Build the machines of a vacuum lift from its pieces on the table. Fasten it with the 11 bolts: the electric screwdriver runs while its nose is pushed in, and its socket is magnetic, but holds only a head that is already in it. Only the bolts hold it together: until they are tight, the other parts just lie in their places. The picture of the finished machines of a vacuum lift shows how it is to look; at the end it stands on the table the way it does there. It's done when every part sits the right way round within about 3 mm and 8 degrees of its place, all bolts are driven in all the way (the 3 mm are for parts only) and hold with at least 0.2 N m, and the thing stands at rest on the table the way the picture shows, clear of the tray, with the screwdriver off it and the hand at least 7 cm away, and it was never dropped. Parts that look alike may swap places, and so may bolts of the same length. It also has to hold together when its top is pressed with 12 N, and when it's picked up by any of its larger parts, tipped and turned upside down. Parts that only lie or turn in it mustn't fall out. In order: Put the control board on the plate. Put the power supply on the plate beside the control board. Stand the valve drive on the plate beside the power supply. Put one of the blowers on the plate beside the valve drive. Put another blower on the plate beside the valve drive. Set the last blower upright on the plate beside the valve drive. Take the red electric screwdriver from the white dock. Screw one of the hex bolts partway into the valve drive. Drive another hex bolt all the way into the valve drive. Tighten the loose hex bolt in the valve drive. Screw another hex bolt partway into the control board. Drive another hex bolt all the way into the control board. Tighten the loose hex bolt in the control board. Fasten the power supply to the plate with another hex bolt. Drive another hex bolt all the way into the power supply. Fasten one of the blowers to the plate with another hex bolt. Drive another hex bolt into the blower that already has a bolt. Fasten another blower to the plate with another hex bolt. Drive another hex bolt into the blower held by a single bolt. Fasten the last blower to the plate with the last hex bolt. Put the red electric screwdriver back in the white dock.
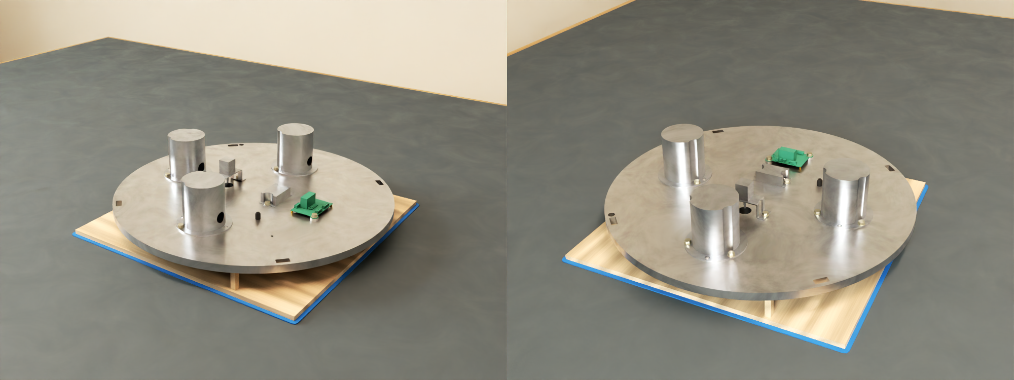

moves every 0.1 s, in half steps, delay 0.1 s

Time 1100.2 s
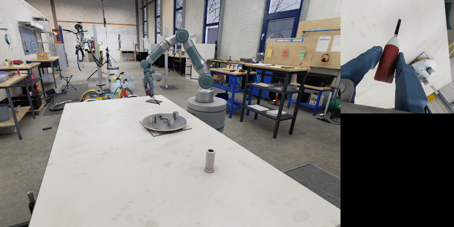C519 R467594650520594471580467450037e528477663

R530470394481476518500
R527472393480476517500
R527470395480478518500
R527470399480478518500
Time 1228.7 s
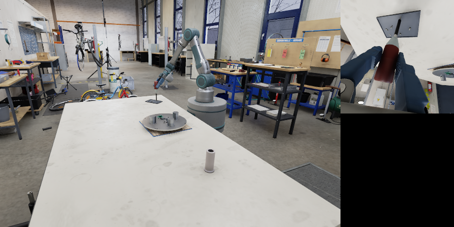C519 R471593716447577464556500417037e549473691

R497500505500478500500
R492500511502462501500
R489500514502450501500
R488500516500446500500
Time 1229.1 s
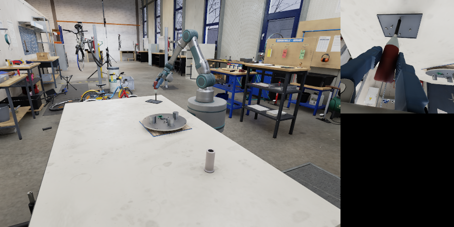C519 R470594717454577456569500427037e545476696

R487500516500444500500
R488500518501444502500
R487500519501446502500
R486500519501446502500
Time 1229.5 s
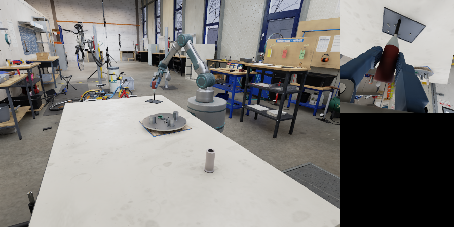C519 R467594721475577441592500461037e535485704

R485500519500446500500
R484502520500446500500
R482502520500446502500
R482502520500450502500
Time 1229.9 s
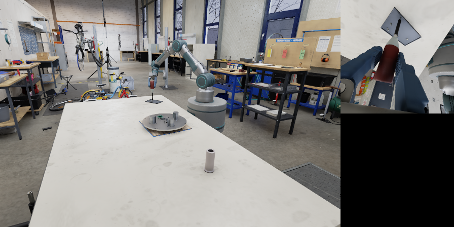C519 R464594725501577436600499500037e524497710

R486500517502460502500
R492500513502476500500
R498498510502490500500
R500496506
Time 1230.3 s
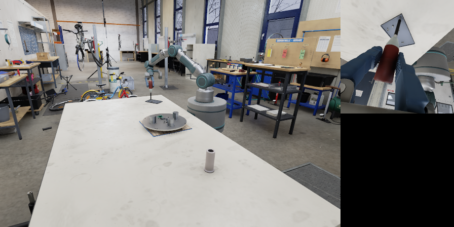C519 R461594729518577439596499528037e515507712

R502492501504498501500
R502490488511492499500
R500488473522484496500
R503494459536474493500
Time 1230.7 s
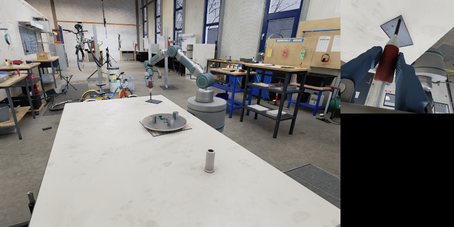C519 R460593730521579442595498531037e515506711

R504498451545466492500
R504504448550462492500
R505508450549462492500
R509514453548464492500
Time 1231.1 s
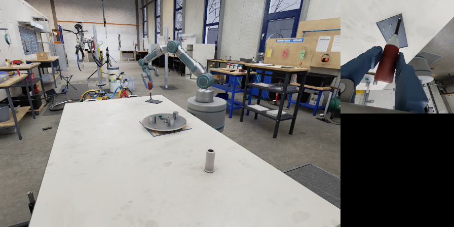C519 R460594720536590475585480549037e513496694

R510518455548464491500
R515522455550462490500
R520528458550462490500
R525530464549464492500
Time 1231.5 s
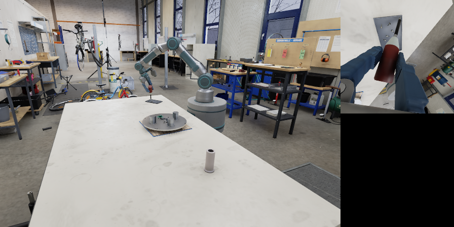C519 R462598710543588519568454558037e512491677

R526528470543466492500
R522520477535472492500
R518514484526480496500
hold
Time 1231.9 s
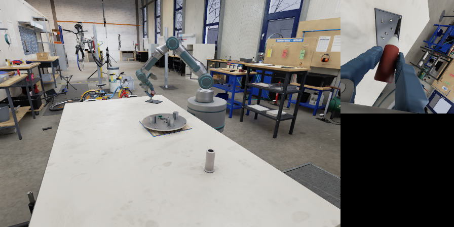C519 R467605703538572558549431553037e509491661

hold
hold
R502496499500500500500
hold
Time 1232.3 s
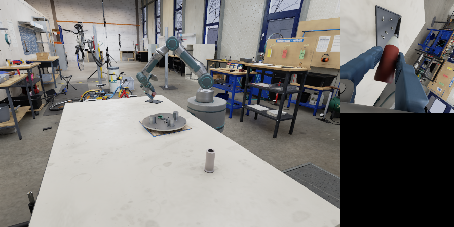C519 R467606703537570561547429553037e509491661

R503496498
hold
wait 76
R504498502500498500500
R505500504502496499500
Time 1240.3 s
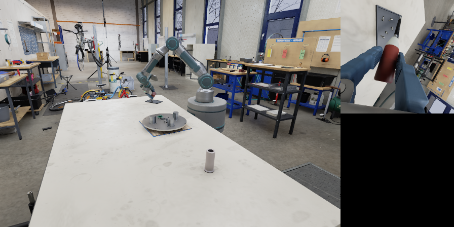C519 R468606703537570561547429553037e509491661

R508502507502492499500
R509502509500490500500
R510502510499490503500
R508500512501492502500
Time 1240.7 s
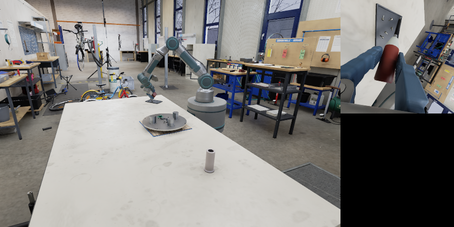C519 R469607705535570563544429555037e509491661

R504500510500494500500
R500502504
R501502502
hold
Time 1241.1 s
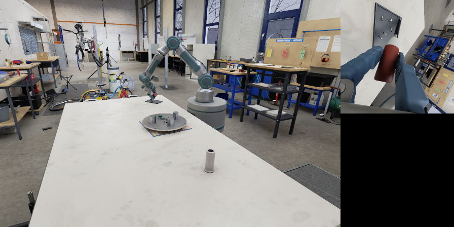C519 R469608707531570564541429557037e510490662

R502498499
R500498500
R501496502500500500500
R501494502
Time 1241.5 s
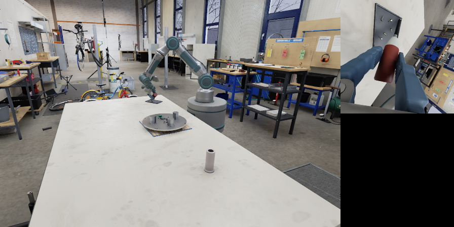C519 R469609707531569565542429556037e509491662

R503492501
R503490498
R507488491
R509486480
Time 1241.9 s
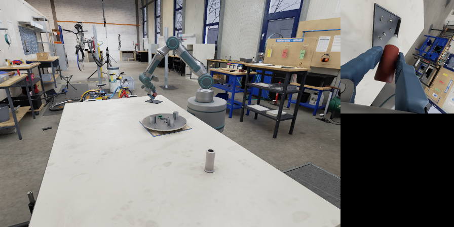C519 R469608707531570565542429556037e510490662

R512484474
R510484473
R508490481
R505494492
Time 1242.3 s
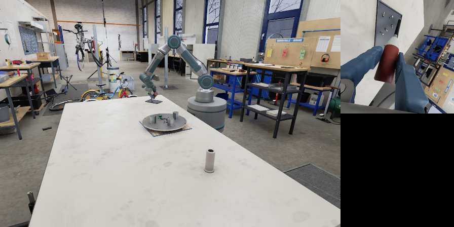C519 R471606703531570565542429556037e512488659

hold
hold
hold
hold
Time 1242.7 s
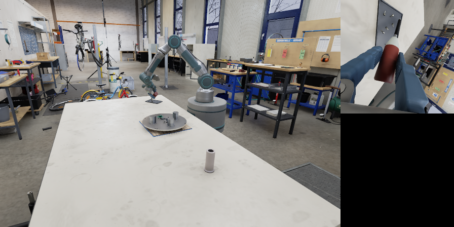C519 R471606702531570565542429556037e512488659

hold
hold
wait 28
R502494492497500499500
R504492476496498498500
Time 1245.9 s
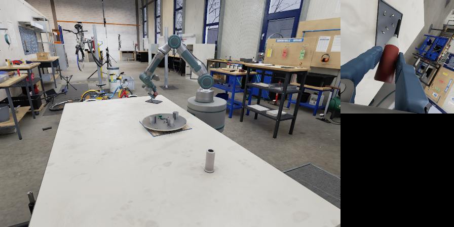C519 R471606702532570564542429557037e512488659

R507488454492496495500
R511484424485494490500
R511478403480492489500
R512472395479492487500
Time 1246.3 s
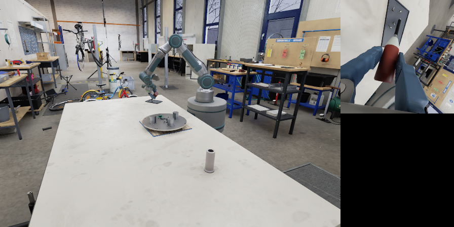C519 R472604692533572561537431562037e514486655

R514470395477492487500
R515470395477492487500
R518470397478494486500
R518470397478494486500
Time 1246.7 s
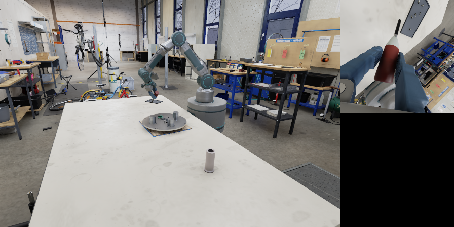C519 R475599670536578551526439575037e519483648

R515470397476492487500
R517470397477492486500
R519472396477492485500
R516474394478492487500
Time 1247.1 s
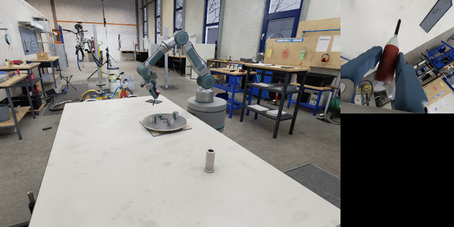C519 R478593648542581541515449585037e523481642

R514474394476492487500
R513474395477492486500
R513474397477492486500
R513474396476492485500
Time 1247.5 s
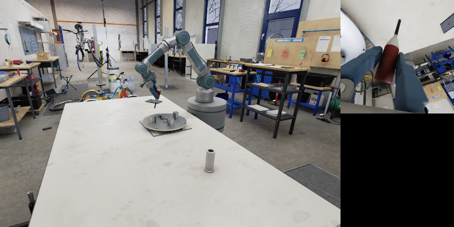C519 R481588626547583531505463593037e524482636

R515470395477494487500
R514468396477494486500
R516468399476492487500
R514470400476492486500
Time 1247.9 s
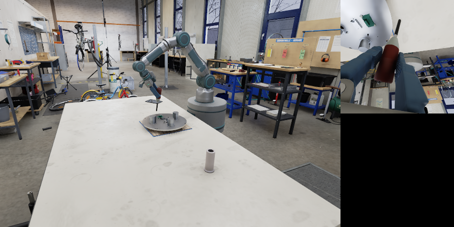C519 R484583603554581521496478597037e523485629

R512474401477492485500
R510484404478492486500
R512500424482496489500
R511516461490498495500
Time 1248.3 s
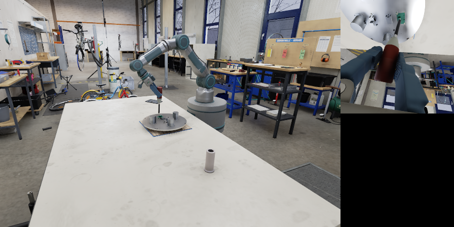C519 R486578582561578512488494599037e521490621

R507522489494500497500
R504512500
hold
hold
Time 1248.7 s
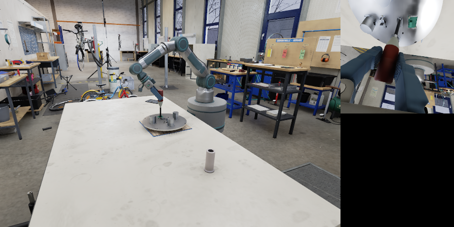C519 R488582577564577509487499599037e519493619

hold
hold
hold
hold
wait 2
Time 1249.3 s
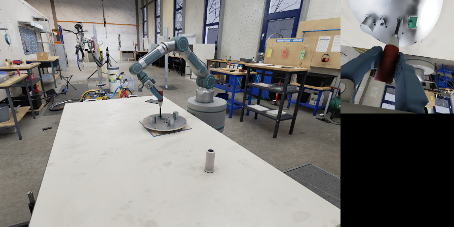C519 R488582577563577509487499599037e519492619

hold
hold
hold
hold
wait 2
